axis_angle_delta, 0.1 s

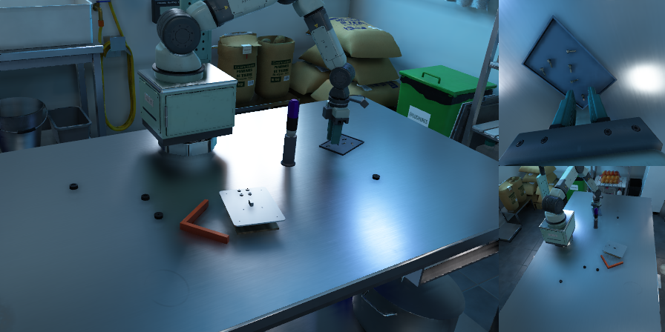R 222 443 34, 0 0 -100, 96 -28 0, 26. Camera 1450 -645 749, -75 47 -46, 50 86 6

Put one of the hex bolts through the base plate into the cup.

position: 0.0 0.0 -0.6; rotation: 0.85 -0.35 -0.39 0.1
